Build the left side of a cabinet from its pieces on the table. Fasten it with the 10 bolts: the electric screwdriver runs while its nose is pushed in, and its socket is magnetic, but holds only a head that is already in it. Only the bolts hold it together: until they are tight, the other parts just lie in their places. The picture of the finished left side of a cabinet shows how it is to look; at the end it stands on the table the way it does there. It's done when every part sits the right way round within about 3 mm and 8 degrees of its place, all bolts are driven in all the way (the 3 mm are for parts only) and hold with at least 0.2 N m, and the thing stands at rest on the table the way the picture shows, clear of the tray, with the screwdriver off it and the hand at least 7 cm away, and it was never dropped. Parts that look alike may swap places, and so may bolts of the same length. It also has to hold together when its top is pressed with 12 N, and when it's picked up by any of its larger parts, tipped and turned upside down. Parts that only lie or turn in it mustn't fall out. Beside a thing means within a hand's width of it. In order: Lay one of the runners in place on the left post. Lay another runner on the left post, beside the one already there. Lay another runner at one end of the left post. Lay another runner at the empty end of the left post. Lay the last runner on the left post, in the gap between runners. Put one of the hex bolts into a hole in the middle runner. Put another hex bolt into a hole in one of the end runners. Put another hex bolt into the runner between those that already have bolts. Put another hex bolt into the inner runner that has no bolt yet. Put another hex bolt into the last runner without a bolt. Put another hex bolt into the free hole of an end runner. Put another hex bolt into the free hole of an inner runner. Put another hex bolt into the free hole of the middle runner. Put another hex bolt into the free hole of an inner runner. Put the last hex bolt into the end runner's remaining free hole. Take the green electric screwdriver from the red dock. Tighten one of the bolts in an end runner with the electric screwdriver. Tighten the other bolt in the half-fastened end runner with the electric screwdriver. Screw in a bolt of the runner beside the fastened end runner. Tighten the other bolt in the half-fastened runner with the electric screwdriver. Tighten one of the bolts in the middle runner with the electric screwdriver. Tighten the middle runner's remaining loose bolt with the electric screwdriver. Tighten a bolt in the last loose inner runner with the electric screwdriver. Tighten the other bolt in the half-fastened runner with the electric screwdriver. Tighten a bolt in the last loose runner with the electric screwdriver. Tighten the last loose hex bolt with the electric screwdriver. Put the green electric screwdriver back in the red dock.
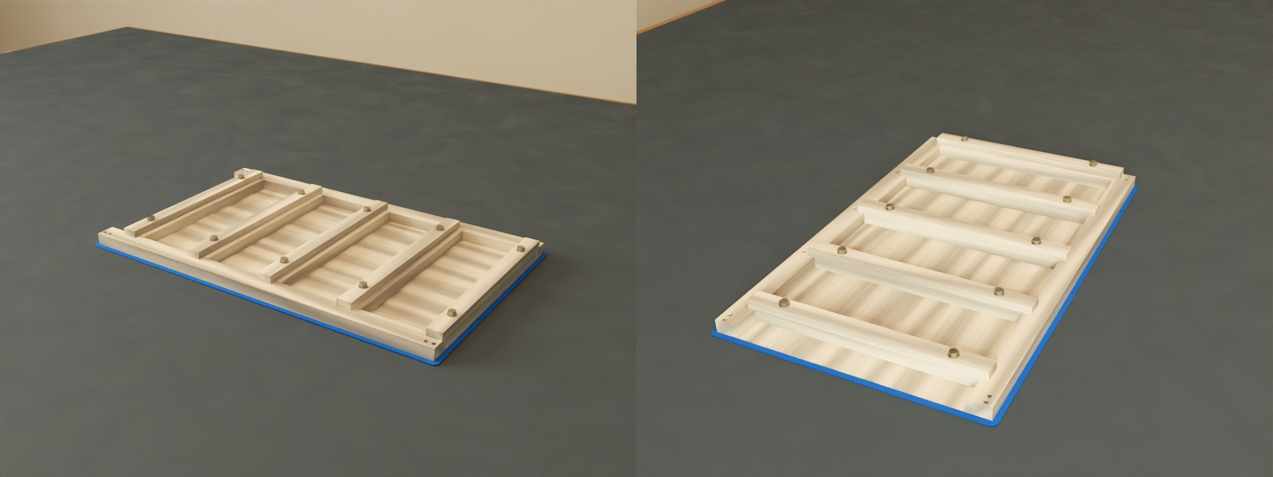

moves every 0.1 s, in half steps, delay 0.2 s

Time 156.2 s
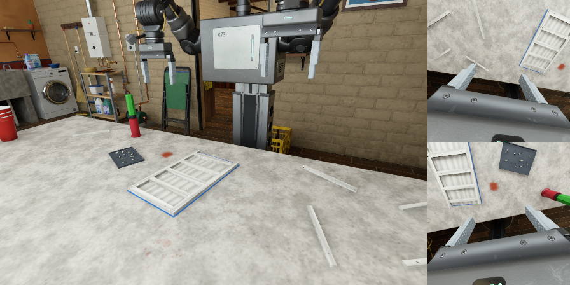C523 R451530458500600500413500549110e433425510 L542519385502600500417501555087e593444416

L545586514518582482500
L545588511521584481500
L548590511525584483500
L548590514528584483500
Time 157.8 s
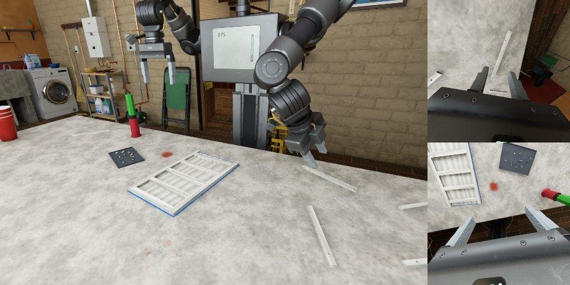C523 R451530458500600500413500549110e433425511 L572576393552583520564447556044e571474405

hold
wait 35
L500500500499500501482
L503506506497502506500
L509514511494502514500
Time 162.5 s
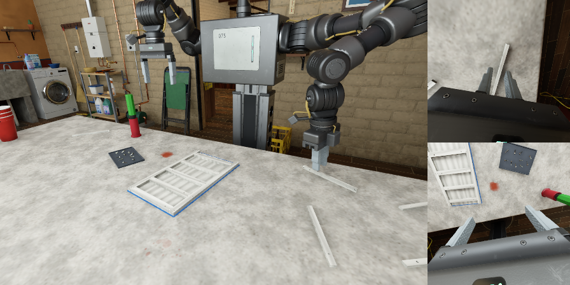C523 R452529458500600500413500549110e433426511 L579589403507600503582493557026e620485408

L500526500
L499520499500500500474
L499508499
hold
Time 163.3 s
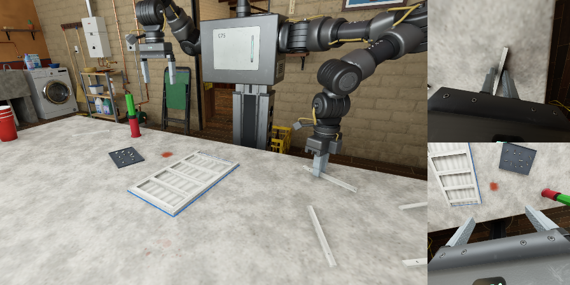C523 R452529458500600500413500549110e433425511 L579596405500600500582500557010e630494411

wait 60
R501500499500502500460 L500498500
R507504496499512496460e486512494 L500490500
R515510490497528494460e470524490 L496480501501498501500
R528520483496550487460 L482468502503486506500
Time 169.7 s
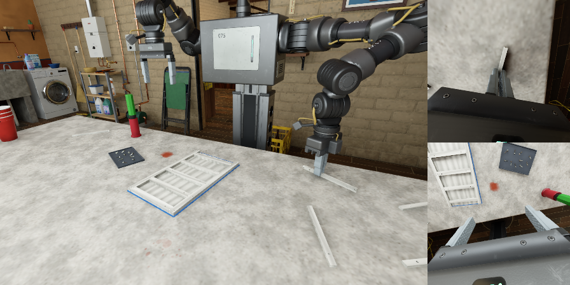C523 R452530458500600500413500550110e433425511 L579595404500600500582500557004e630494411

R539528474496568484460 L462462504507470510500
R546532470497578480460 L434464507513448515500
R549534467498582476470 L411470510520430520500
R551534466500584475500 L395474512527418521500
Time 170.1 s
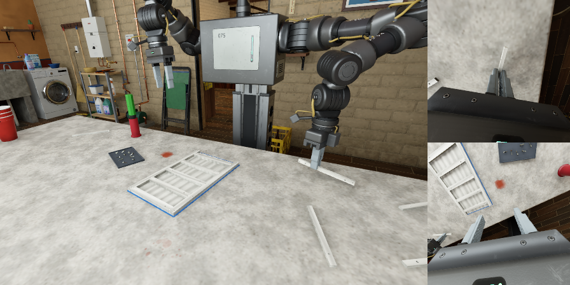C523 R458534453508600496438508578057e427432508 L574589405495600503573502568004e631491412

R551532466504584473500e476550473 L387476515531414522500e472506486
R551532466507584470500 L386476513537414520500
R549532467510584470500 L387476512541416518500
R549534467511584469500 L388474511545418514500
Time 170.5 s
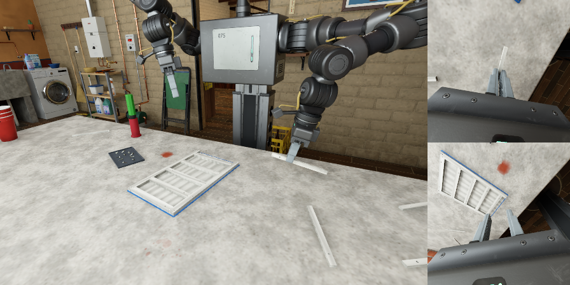C523 R468540447521597489492513599034e421442502 L553584408477596513526493596004e626492409

R549534467515582467500e481560473 L388472511550418512500
R549532467518580465500 L388470511554420511500
R549530467520578463500 L393470512557424508500
R549530470522578463500 L395472512559430505500e463534489
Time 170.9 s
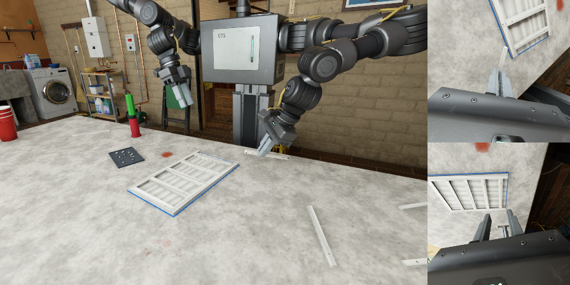C523 R478547440533593482549499587034e417454496 L531578410457587524473462589004e619496406

R548530471525576463500e490566479 L401476512558438504500
R548530471527574462500 L425482507545454503500
R552530467529574459500 L451486505531468503500
R551538469532572456500 L477496503
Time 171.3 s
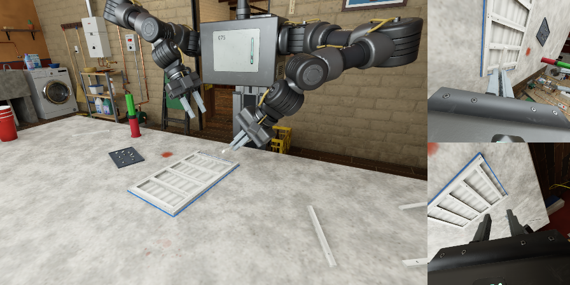C523 R487553434545586475582471548034e415468492 L510573413442574534443433547004e611502404

R549534464534568455500
R545530469534564457500e503576486 L500498500500500500500
R541526473534556460500 L501500501
R532518479527542470500
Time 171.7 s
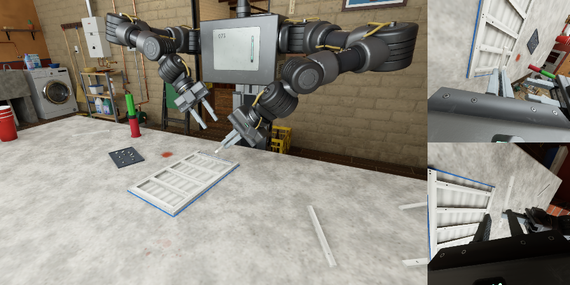C523 R497560427556577469580440497034e414484487 L506572413438570535439429535004e608505404

R523510486517528480500
R510504493507514490500
hold
R500500500
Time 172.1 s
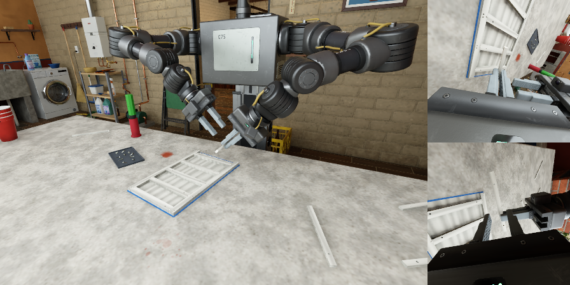C523 R503564423561571465563430466034e415494485 L506572413438570535439429535004e609505404

R501500501500500500500
hold
R500500500 L500500500
hold
hold
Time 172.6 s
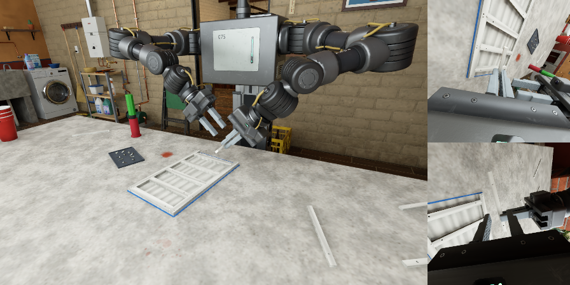C523 R503564423561571465562429465034e415496485 L506572413438570535439429535004e609505404

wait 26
R501500501500500500492
R506506497
R513514496
R520524489500498500500
R524528487
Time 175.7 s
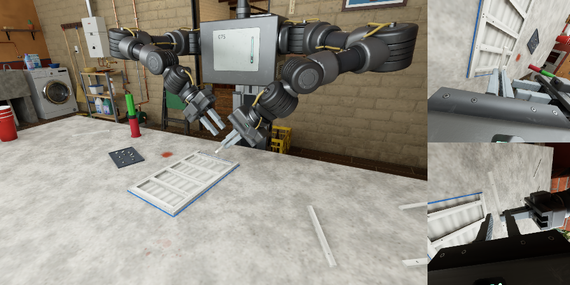C523 R504564423561571465562429465026e415496485 L506572413438570535439429535004e608505404

R525526486
R523524489
R516516493
R508510494
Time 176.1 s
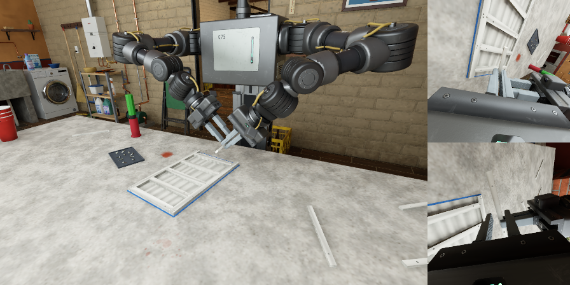C523 R508569420562571466562429466026e419500482 L506572413438570535439429535004e608505404

hold
hold
R500500500500500500474
hold
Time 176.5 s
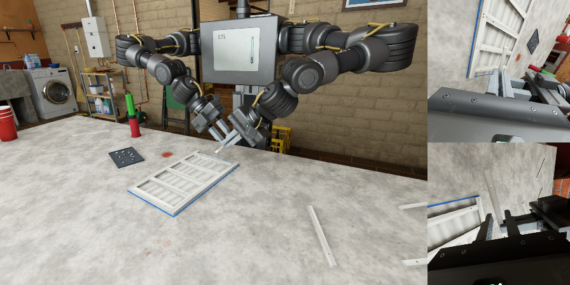C523 R510572419562571466562429466026e422502480 L506572413438570535439429535004e608505404

hold
hold
hold
hold
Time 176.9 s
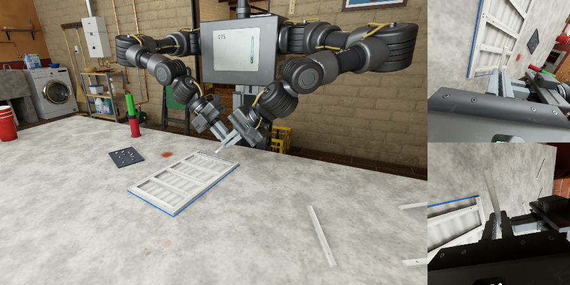C523 R510572419562571466562429466011e422502480 L506572413438570535439429535004e608505404

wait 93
L500500500500500500521
hold
hold
hold
hold
L504494499
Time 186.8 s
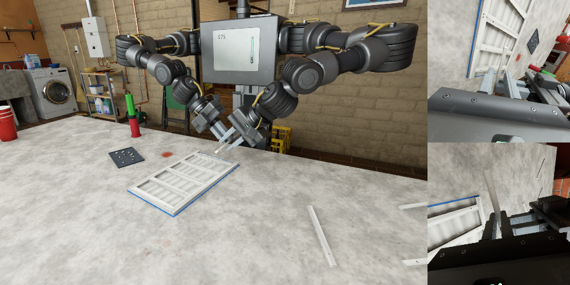C523 R510572419562571466562429466011e422502480 L506572413438570535439429535025e608505404

L511486494
R497498503499498501500 L527478487497500500500
R492496509497496503500 L542472480496502499518
R477496520493486516500 L565474471490506496500
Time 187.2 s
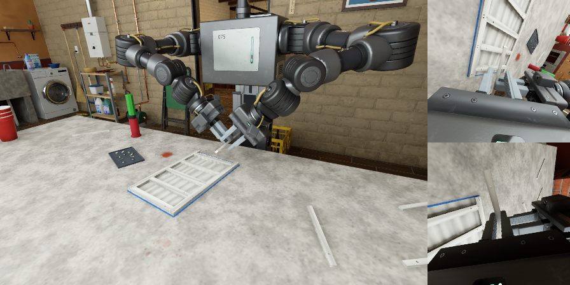C523 R510572419562571466562429466011e422502480 L507570412438570535439429535025e609504404

R463500534489474528500 L583484467486512494500
R448504547485456544500 L597496464482516490500
R441512557483442554500e514414497 L604502463480516489500e551466520
R441520548483432559500 L607504460477518489500
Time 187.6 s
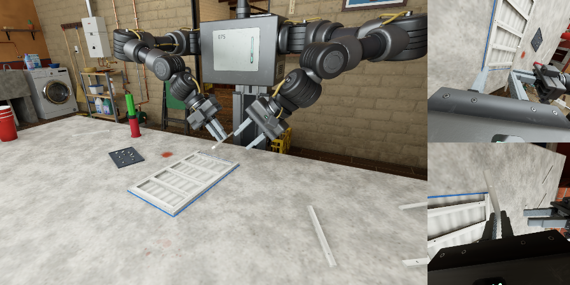C523 R505572424556577469574437479011e420497481 L521567406442575532439434544043e618499406

R446530529488428558500 L610506463479520490500
R459536493493424555500 L609506461480520489500
R470542462499424552500 L607508460480518486500e537476520
R477544441503422551500e637494444 L606508458480520486500
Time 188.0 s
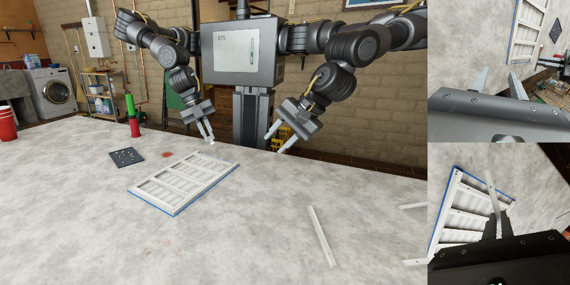C523 R494576432534592481592471525011e426482479 L543567399451583527442446560043e629494411

R480542438506424545500e633530451 L606508461480522486500
R484538451509436537500e612550464 L606508464482522487500
R491528466509456525500e585548477 L607506465483520486500
R496514482506476514500 L606504464483520486500
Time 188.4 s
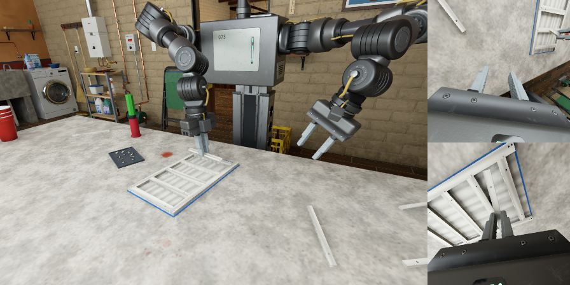C523 R489585420508600496572497570011e450481469 L564569391462590521447460575043e636490415

L607506463482522485500
R497500497499496501500 L606504461482522485500
L604506463484522485500e516490513
L604506463486522483500
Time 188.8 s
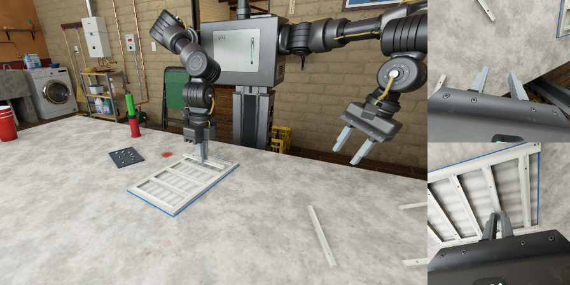C523 R488587417500600500560500580011e462487466 L586570383472595515456474586043e642489419

L607510463486522483500
L610510463486522483500
R501500501 L610506460486522483500
L607504460487522482500
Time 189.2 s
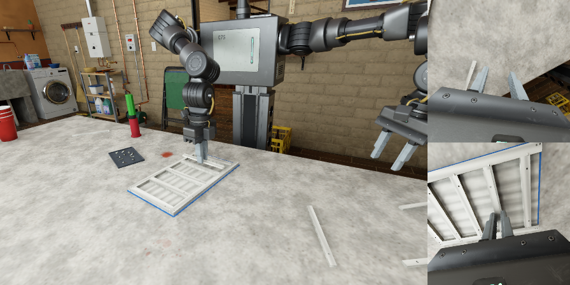C523 R488587417500600500559500580011e462487466 L607572376484598509467486594043e646488422

L606504461487522482500e503492503
L588502468490518485500
L564500478493514487500
L535498487
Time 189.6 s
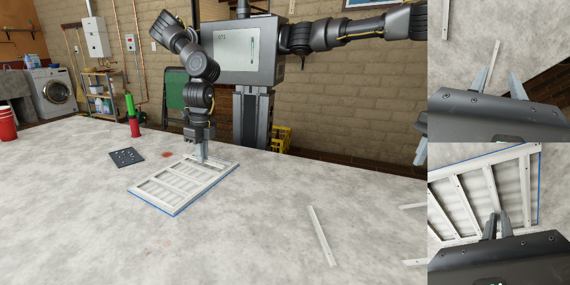C523 R488587417500600500560500580011e462487466 L628573368495600502481497598043e648488423

hold
hold
hold
L500500500
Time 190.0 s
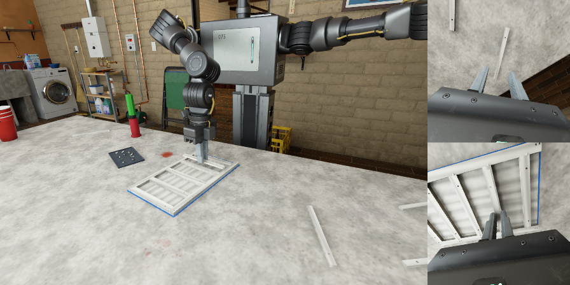C523 R488588417500600500560500580011e462487466 L635573366500600500485500599043e648487423

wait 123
L500500500500500500482
R496506504e494512500 L499506501
R490514507 L497516500
R487522510e482528502 L496534501
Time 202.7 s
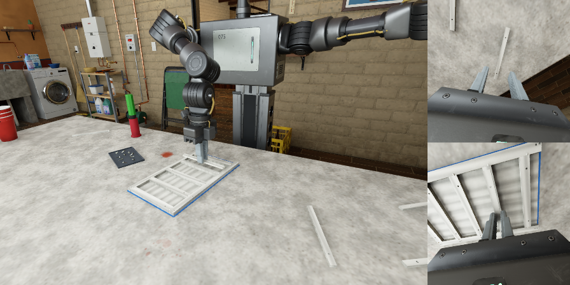C523 R488588417500600500560500580011e462487466 L635573366500600500485500599043e648487423

R486524509500502500500 L493550501
R489520509503502500500e486530500 L493562504
R494512503 L492564506
R499508501 L493556504e497530497
